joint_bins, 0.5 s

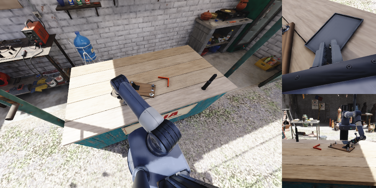R joints -22 90 53 -31 94 -20, 457 38 783, -49 -74 -46, -84 55 0, 13. Torso joints 590. Base. Camera 10 132 1604, 54 -18 -82, -31 -95 0

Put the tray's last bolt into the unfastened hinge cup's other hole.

128 132 124 128 128 128 30 128 128 128 128
